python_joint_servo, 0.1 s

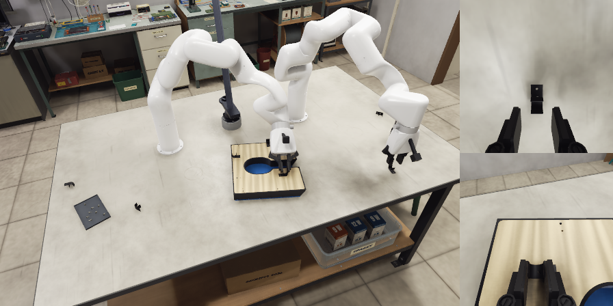R joints 75 32 -14 114 -70 51 136, 449 74 68, 78 -24 -57, -30 -96 0, 19. L joints 5 28 -26 112 18 44 -41, 568 506 61, 0 0 -100, -16 -99 0, 34. Camera 1276 -384 923, -74 21 -64, 32 95 -6
right.servo_j([1.310, 0.560, -0.249, 1.991, -1.220, 0.883, 2.366])
right.gripper.move(0.019)
left.servo_j([0.092, 0.493, -0.459, 1.952, 0.312, 0.763, -0.711])
left.gripper.move(0.034)

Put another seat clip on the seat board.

right.servo_j([1.309, 0.561, -0.249, 1.991, -1.219, 0.881, 2.364])
right.gripper.move(0.009)
left.servo_j([0.104, 0.516, -0.470, 1.954, 0.338, 0.747, -0.729])
